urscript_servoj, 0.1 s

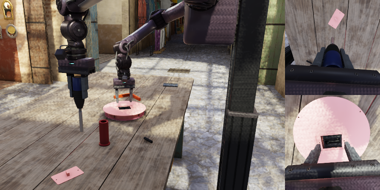R joints 70 32 -106 83 -61 -16 -158, 464 -166 842, 2 -3 -100, 89 46 0, 62. L joints 100 66 -111 104 -77 1 33, 447 342 1028, 0 0 -100, 100 -8 0, 37. Torso joints 860. Base. Camera 38 1056 1273, 24 -92 -30, -97 -26 1
servoj([1.2149, 0.5663, -1.8448, 1.4406, -1.0722, -0.2717, -2.7589]) # right
rq_move(112) # right
servoj([1.7405, 1.1526, -1.9404, 1.8166, -1.3490, 0.0112, 0.5724]) # left
rq_move(170) # left
set_torso([0.860])
set_base([0.000, 0.000, 0.0000])

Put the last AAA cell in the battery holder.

servoj([1.2150, 0.5641, -1.8447, 1.4405, -1.0738, -0.2728, -2.7568]) # right
servoj([1.7419, 1.1555, -1.9399, 1.8163, -1.3499, 0.0125, 0.5694]) # left
rq_move(255) # left
set_base([0.000, 0.003, 0.0003])
